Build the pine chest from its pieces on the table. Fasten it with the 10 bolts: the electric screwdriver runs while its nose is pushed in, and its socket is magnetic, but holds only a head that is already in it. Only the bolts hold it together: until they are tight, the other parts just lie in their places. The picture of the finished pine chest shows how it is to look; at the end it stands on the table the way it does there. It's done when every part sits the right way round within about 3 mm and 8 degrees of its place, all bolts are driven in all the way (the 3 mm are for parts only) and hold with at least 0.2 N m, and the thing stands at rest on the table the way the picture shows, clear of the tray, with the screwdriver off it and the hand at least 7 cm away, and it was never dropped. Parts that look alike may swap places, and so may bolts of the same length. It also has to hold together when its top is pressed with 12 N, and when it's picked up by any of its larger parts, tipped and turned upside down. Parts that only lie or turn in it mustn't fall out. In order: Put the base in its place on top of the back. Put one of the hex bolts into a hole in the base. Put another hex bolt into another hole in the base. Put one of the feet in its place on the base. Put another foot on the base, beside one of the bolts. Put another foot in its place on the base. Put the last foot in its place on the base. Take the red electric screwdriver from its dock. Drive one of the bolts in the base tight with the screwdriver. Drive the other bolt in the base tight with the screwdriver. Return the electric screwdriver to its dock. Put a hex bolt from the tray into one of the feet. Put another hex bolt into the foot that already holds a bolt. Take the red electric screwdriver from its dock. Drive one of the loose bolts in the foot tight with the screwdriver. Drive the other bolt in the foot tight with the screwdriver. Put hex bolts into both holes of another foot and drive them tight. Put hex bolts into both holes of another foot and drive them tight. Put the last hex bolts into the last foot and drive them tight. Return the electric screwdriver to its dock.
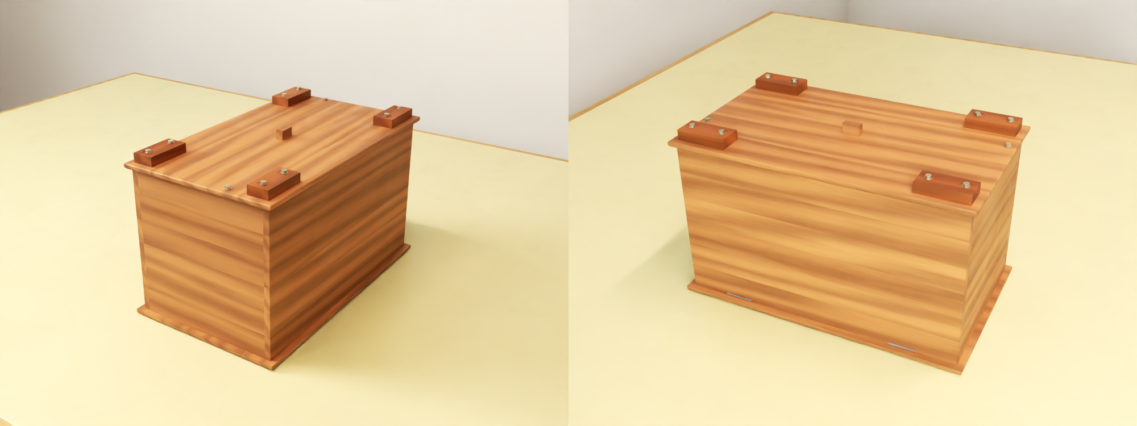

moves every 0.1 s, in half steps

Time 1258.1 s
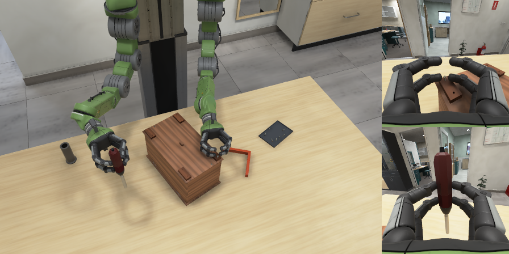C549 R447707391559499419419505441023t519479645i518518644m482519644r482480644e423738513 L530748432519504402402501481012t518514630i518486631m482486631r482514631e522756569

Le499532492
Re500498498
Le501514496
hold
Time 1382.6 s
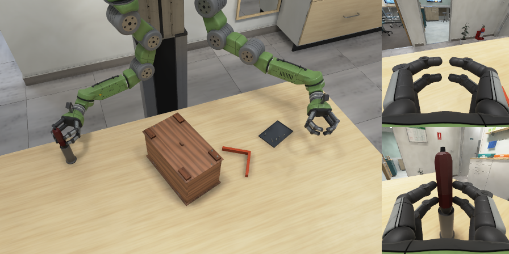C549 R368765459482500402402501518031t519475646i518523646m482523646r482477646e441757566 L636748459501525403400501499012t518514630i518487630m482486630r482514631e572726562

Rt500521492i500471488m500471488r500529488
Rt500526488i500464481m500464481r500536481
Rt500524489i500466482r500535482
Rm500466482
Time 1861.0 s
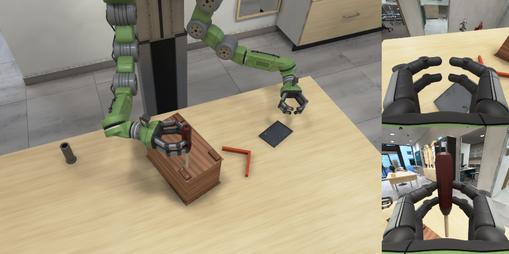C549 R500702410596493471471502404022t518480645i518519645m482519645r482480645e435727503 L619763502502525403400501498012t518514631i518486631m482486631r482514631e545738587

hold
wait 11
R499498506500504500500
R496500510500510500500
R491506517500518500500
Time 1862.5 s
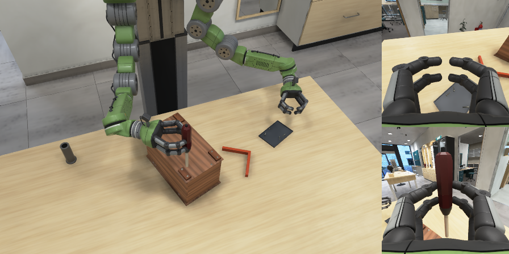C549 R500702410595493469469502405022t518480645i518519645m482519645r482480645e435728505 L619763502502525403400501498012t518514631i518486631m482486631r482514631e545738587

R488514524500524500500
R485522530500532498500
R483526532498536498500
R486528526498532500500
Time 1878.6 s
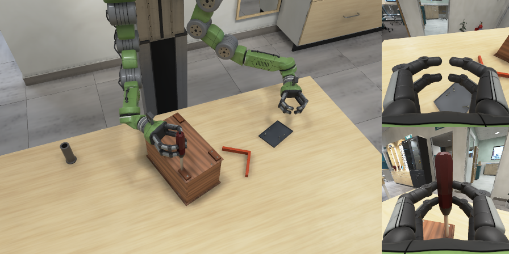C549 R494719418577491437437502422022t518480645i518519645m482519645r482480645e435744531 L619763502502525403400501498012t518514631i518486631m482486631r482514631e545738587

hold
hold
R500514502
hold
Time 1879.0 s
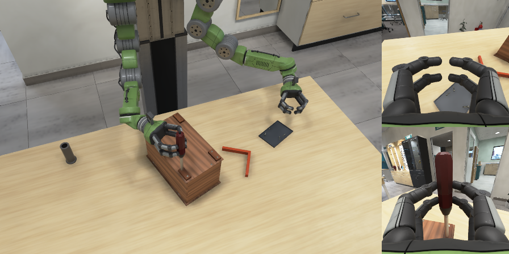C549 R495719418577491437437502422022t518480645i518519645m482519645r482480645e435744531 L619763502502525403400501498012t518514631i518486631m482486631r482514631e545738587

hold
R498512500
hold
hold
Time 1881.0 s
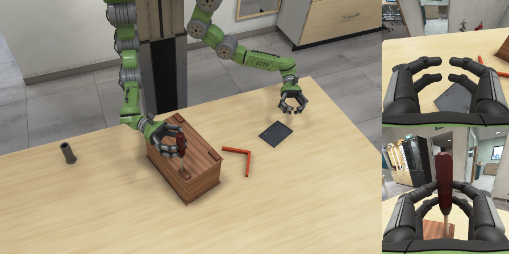C549 R495720418577491437437502422022t518480645i518519645m482519645r482480645e435744531 L619763502502525403400501498012t518514631i518486631m482486631r482514631e545738587

hold
hold
Ri500465481r500534483e500516498
Ri500463478m500463479r500531485 Le500500500
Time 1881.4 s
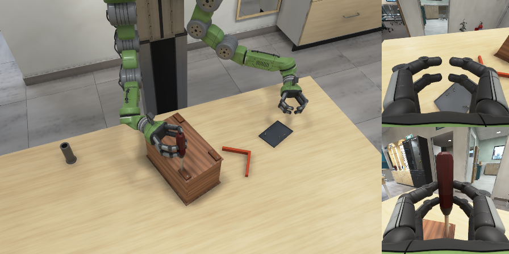C549 R495720418578491438438502422023t518481645i518520646m482520646r482481645e435745531 L619763502502525403400501498012t518514631i518486631m482486631r482514631e545739587

Ri500464480m500464480r500532484
Ri500465481m500465481
Rr500534483
hold
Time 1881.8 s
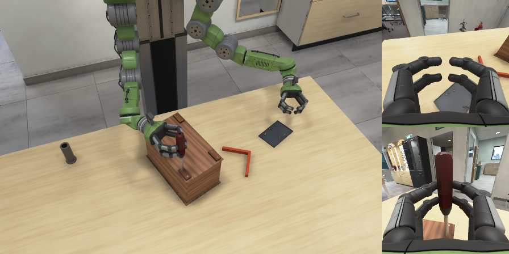C549 R494720418577491437437502422022t518480645i518519645m482519645r482480645e435745531 L619763502502525403400501498012t518514631i518486631m482486631r482514631e545738587

hold
R498514502
hold
hold
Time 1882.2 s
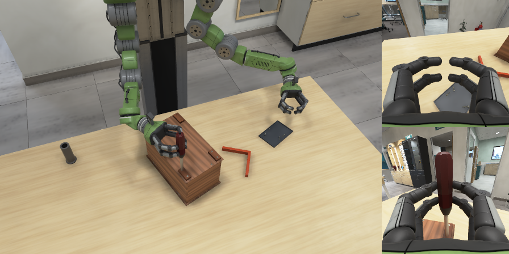C549 R494720418577491437437502422022t518480645i518519645m482519645r482480645e435745531 L619763502502525403400501498012t518514631i518486631m482486631r482514631e545738587

hold
R498512500
hold
hold
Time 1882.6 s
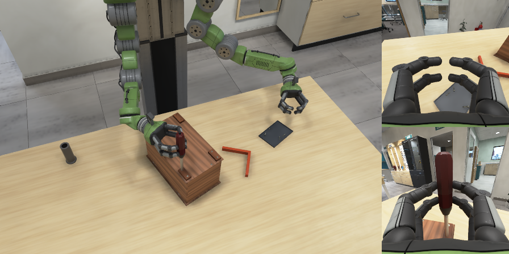C549 R494720418577491437437502422022t518480645i518519645m482519645r482480645e435745531 L619763502502525403400501498012t518514631i518486631m482486631r482514631e545738587

hold
hold
hold
hold
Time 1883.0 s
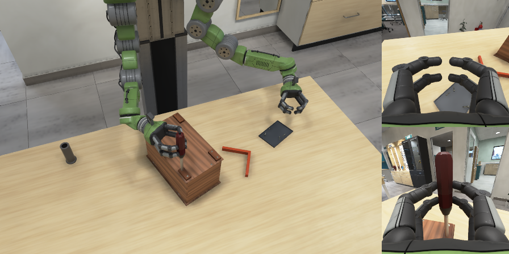C549 R494720418577491437437502422022t518480645i518519645m482519645r482480645e435745531 L619763502502525403400501498012t518514631i518486631m482486631r482514631e545738587

hold
hold
hold
hold
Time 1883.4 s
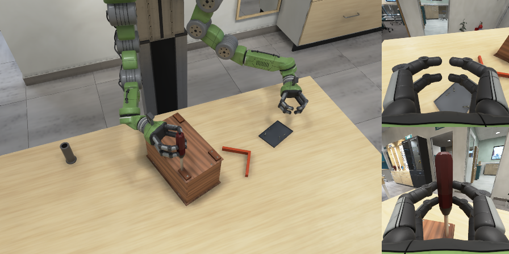C549 R494720418577491437437502422022t518480645i518519645m482519645r482480645e435745531 L619763502502525403400501498012t518514631i518486631m482486631r482514631e545738587

hold
hold
R498510502i500466482m500466482
R498504502
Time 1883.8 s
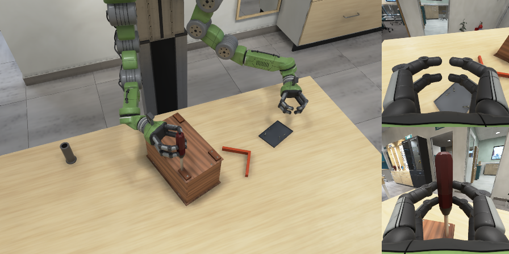C549 R494720418577491437437502422022t518480645i518519645m482519645r482480645e435745531 L619763502502525403400501498012t518514631i518486631m482486631r482514631e545738587

R498500502
R500496502
R500494502
R498490502
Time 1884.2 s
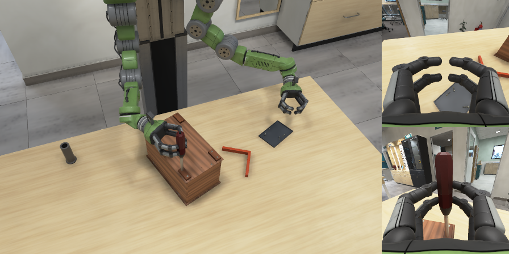C549 R495719418577492437437503422022t518480645i518519645m482519646r482481645e435744531 L619763502502525403400501498012t518514631i518486631m482486631r482514631e545738587

R498484502
R498480502t501522490
R497480504
hold
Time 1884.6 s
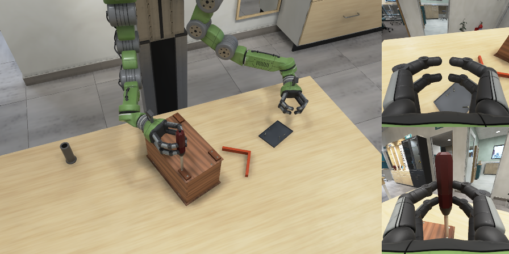C549 R495716418577492437437503422022t518480645i518519645m482519645r482480645e435744530 L619763502502525403400501498012t518514631i518486631m482486631r482514631e545738587

hold
hold
hold
Re501508496
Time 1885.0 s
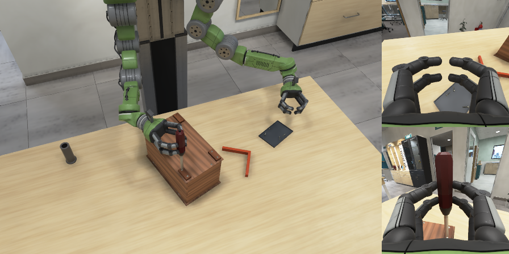C549 R495716417577492437437503422022t518480645i518519645m482519645r482480645e435744530 L619763502502525403400501498012t518514631i518486631m482486631r482514631e545738587

hold
hold
hold
hold
hold
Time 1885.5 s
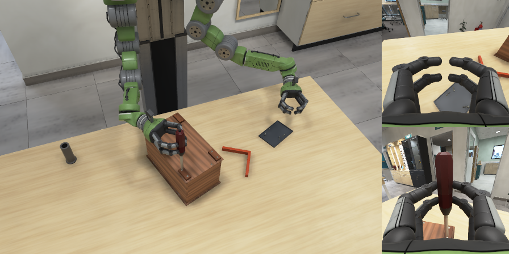C549 R495716418577492437437503422022t518480645i518519645m482519645r482480645e435745530 L619763502502525403400501498012t518514631i518486631m482486631r482514631e545739587

hold
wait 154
R495490503 L498498502503504494500
R489484506500498500500 L498500502506508489500
R475474516500496500500 L498502502511516480500
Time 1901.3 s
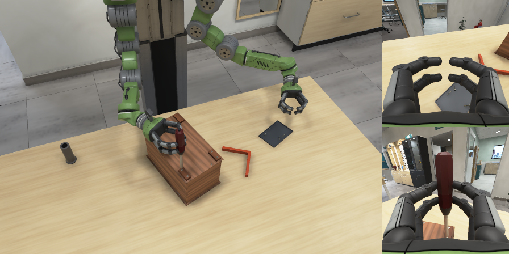C549 R494715418578492437437503422022t518480645i518519645m482519645r482480645e435744530 L619763502501526404400503500012t518514631i518486631m482486631r482514631e546739587

R461464526500494500500 L496506501517524468500
R443458537498492500500 L496506501523532457500
R430456545498490500500 L494510501526538452500
R419460550500488500500 L494512499526544450500
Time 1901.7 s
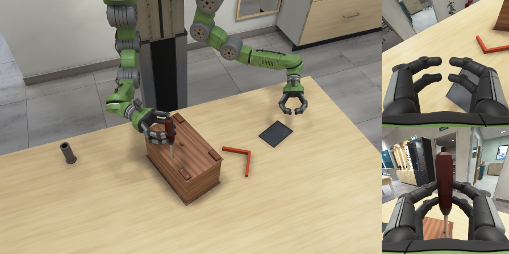C549 R483708425581492442442502419022t518480645i518519645m482519645r482480645e431744533 L618765502490542410408530525012t518514631i518486631m482486631r482514631e551737584

R416466553500488500500 L492516499526546450500
R414470553500490500500 L492518497526548452500
R412472553500490500500 L490520496524550453500t500499500i500501500m500501500
R410474552500490500500 L490518496522554455500
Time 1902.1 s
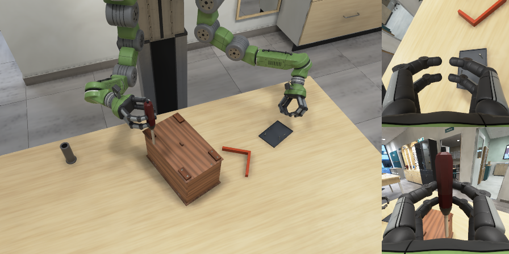C549 R466701436585493448448502415022t519480645i518519645m482519645r482480645e426743536 L616770501480563425438552559012t518514631i518486631m482486631r482514631e558734579

R414476553500490500500 L486522498521556457500
R415478551500490498500 L488522498521556459500
R415480551500488498500 L488526496521558461500
R422482546500488500500 L488526496520558465500
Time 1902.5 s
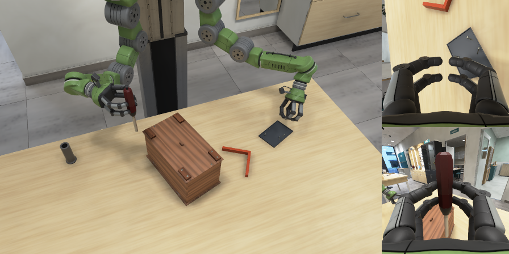C549 R448697447588492454454503411022t519480645i518519645m482519645r482480645e421742537 L614776501474579445485553583010t518513631i518487630m482487631r482514631e562732573

R431484539500488500500 L489526494520560465500
R448486530500492500500 L488526496520562467500
R468490519500494500500 L488526496519562469500
R484494510 L488526496521564473500
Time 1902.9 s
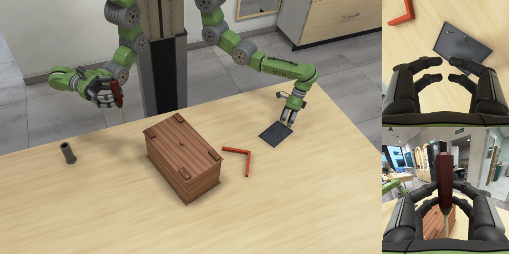C549 R438695454591492459459502409022t519480645i518519645m482519645r482480645e416740536 L611782500475592468535539585010t518513631i518487630m482487631r482514631e564730565

L490526496520564475500
R499498504 L490526496520566477500
L488528496522566479500
L490524496521566481500
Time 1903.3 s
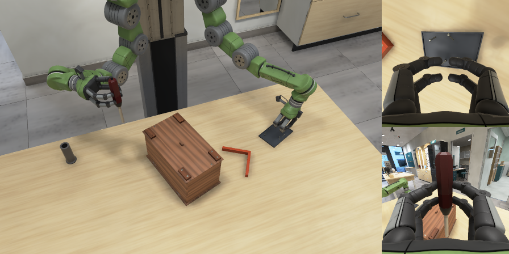C549 R437695454591492459459502409022t519480645i518519645m482519645r482480645e416740535 L610788500482598493576519562010t518513631i518487630m482487631r482514631e564729556

L490522496523564483500
L492520497521558485500
L492520499518550489500
L496516501513534492500
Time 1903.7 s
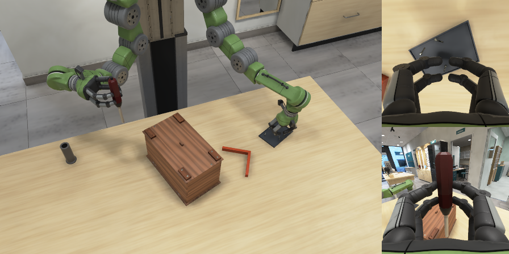C549 R437695454591492459459502409022t519480645i518519645m482519645r482480645e416740535 L608793499493599513596503526010t518513631i518487630m482487631r482514631e562729549

L498510502507520495500
L500504502502510498500
hold
hold
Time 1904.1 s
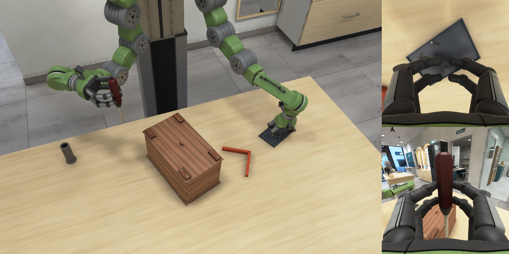C549 R437695454591492459459502409022t519480645i518519645m482519645r482480645e416740535 L608795499496598517599501517010t518513631i518487630m482487631r482514631e561729548

hold
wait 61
L500504502500498498500
L499510504500494498500
L497516504500490500500
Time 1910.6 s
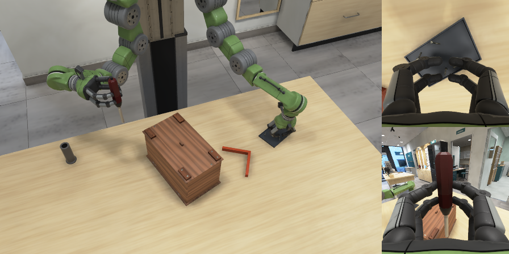C549 R437695454591492459459502409022t519480645i518519645m482519645r482480645e416740535 L608796499497598518598500519010t518513631i518487630m482487631r482514631e561730548

L499522504500486500500
L499522504500488500500
L499518504500492500500
L500514502
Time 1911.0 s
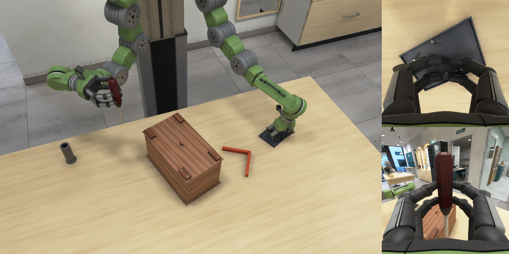C549 R437695454591492459459502409022t519480645i518519645m482519645r482480645e416740535 L608801500495598518596500527010t518513631i518487630m482487631r482514631e562730548

L500512502
L498506502
L498506502t500499500i500502500m500501500r500498501
L500506502500500500500t500498499i500503499m500502499r500498499
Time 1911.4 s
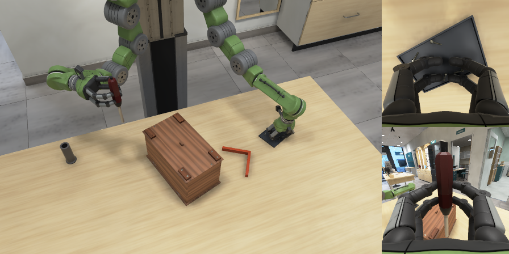C549 R437694454591492459459502409022t519480645i518519645m482519645r482480645e416740535 L608802500496598517596500527009t518512631i518488630m482488630r482512630e562730548

Lt500496498i500506497m500505498r500495498
Lt500495497i500507496m500507497r500493497
Lt500496498i500506497m500507497
Lt500497499i500505499m500505498r500495499
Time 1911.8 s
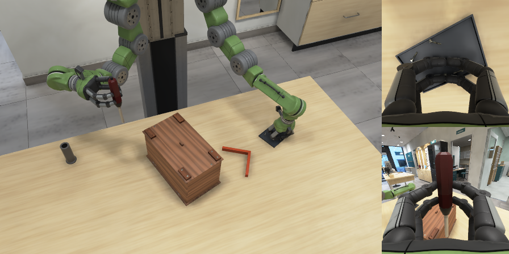C549 R437695454591492459459502409022t519480645i518519645m482519645r482480645e416740535 L608802500496598517596499527000t518508628i518494627m482493628r482508628e562731548

Lt500499500i500502500m500503500r500497500
Lt500498500i500502500m500504499r500496499
Lt500499500i500501500m500502499r500497499
Lt500498499i500502499m500503498r500496498
Li500503498m500504498r500495498
hold
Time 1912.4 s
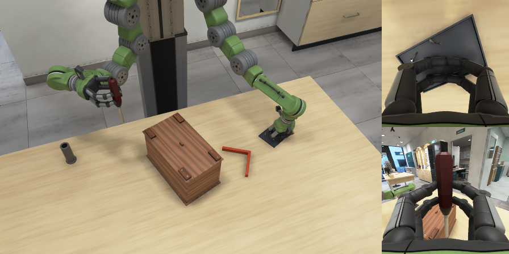C549 R437695454591492459459502409022t519480645i518519645m482519645r482480645e416740535 L608802500496598517596499527000t518507629i518495628m482494629r482508628e562731548

Lt500498499
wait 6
Le503468494
Re498498498
Le503484496
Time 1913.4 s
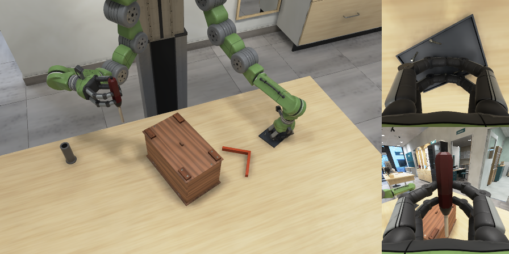C549 R437695454591492459459502409022t519480645i518519645m482519645r482480645e416738536 L608802500496598517596499527000t518507629i518495628m482493629r482507628e562727547

hold
L497502504m500504498r500496498
L497494504t500499500i500501500m500503499r500497499
L497484504m500502499r500498499
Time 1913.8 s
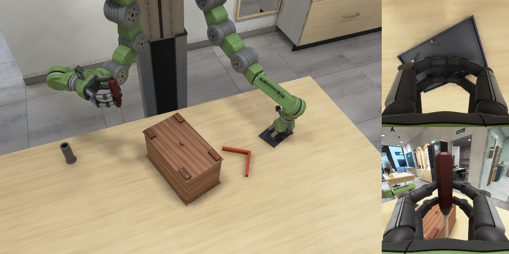C549 R437695454591492459459502409022t519480645i518519645m482519645r482480645e416739536 L608802500495598517596500527000t518507629i518494628m482494629r482508629e562727547

L500476502t500500499i500501500m500501499
L500474502t500500499i500500499r500499499
L500482502i500499500
Lt500500501m500501500
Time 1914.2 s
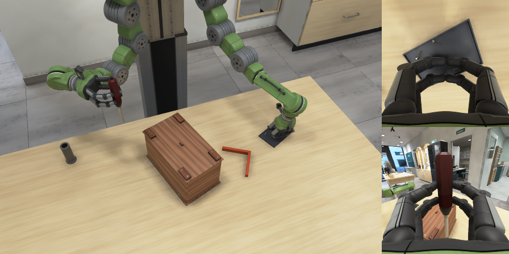C549 R437694454591492459459502409022t519480645i518519645m482519645r482480645e416739536 L608798500495598517596500527000t518508629i518494628m482493629r482508629e562726548

Lt500499500i500501500r500498500
hold
Lm500502500
Lt500498500
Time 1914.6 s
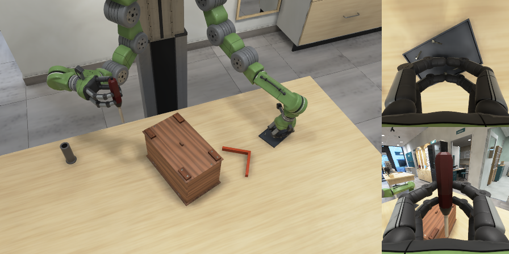C549 R437695454591492459459502409022t519480645i518519645m482519645r482480645e416739536 L608798500495598518596500527000t518508629i518494629m482493630r482507629e562726548

hold
Lt500499500m500502499
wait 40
Rm501466482r501534482
Ri501466482m501466482r501534482
Ri501466482m501466482
Ri501466482m501466482
Ri501466482m501466482
Ri501466482m501466482
Ri501466482m501466482
Ri501466482m501466482
Ri501466482m501466482
Ri501466482m501466482
Ri501466482m501466482
Ri501466482m501466482
Ri501466482m501466482
Ri501466482m501466482
Ri501466482m501466482
Ri501466482m501466482
Ri501466482m501466482
Ri501466482m501466482
Ri501466482m501466482
Ri501466482m501466482
Ri501466482m501466482
Ri501466482m501466482
Ri501466482m501466482
Ri501466482m501466482
Ri501466482m501466482
Ri501466482m501466482
Ri501466482m501466482
Ri501466482m501466482
Ri501466482m501466482
Ri501466482m501466482
Ri501466482m501466482
Ri501466482m501466482
Ri501466482m501466482
Ri501466482m501466482
Ri501466482m501466482
Ri501466482m501466482
Ri501466482m501466482
Ri501466482m501466482
Ri501466482m501466482
Ri501466482m501466482
Ri501466482m501466482
Ri501466482m501466482r501534483
Ri501466482m501466482r501534483
Ri501466482m501466482
Ri501466482m501466482
Ri501466482m501466482
Ri501466482m501466482
Ri501466482m501466482 L498496502
Ri501466482m501466482 L496490501500498500500
Ri501466482m501466482 L490478500500492500500
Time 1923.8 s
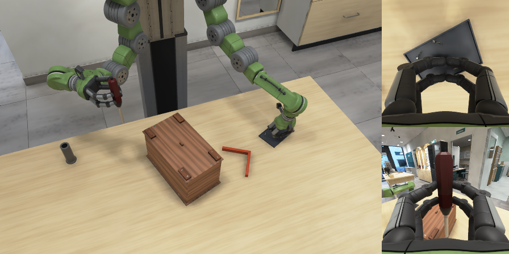C549 R437695454591492459459502409022t519480645i518519645m482519645r482480645e416739536 L608797499495598517596500527000t518507630i518493629m482493630r482507630e562726548

Ri501466482m501466482 L480466497500482500500
Ri501466482m501466482 L467456491500470500500
Ri501466482m501466482 L447450487500456500500
Ri501466482m501466482 L432446485500448500500
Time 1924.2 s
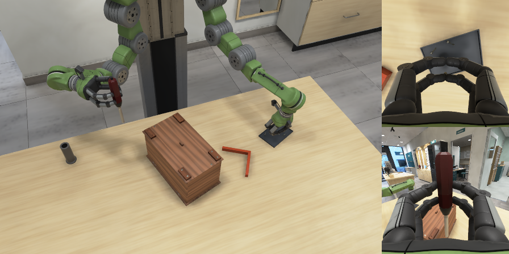C549 R437695454591492459459502409022t519480645i518519645m482519645r482480645e416739536 L601789497493598516589499547000t518507630i518493629m482493630r482507630e558723549

Ri501466482m501466482 L420444483500444502500
Ri501466482m501466482 L414444480500444502500
Ri501466482m501466482 L408448479502448502500
Ri501466482m501466482 L409452477502452502500
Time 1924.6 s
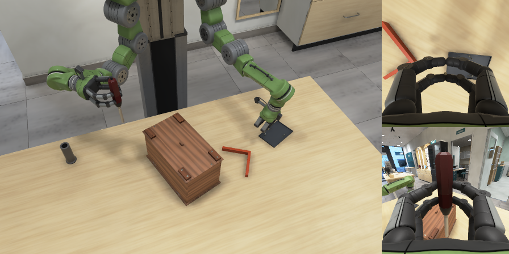C549 R437695454591492459459502409022t519480645i518519645m482519645r482480645e416739536 L586779494488599512567499574000t518507630i518493629m482494630r482507630e550718552

Ri501466482m501466482 L409456475502454502500
Ri501466482m501466482 L409460473499456504500
Ri501466482m501466482 L407460473499456504500
Ri501466482m501466482 L407460475501458504500e465482500
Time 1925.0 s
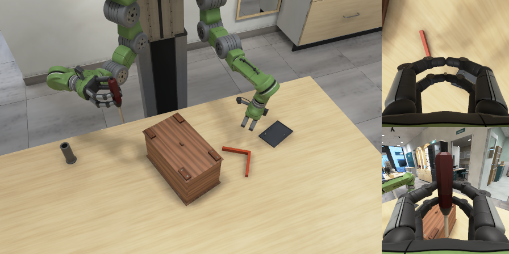C549 R437695454591492459459502409022t519480645i518519645m482519645r482480645e416739536 L564769487484599506537500593000t518507630i518493629m482494630r482507630e542712553

Ri501466482m501466482 L407460477501460504500e468492499
Ri501466482m501466482 L409462475501460508500e472496497
Ri501466482m501466482 L407462475502460514500e477494494
Ri501466482m501466482 L407462475501460520500e483496493
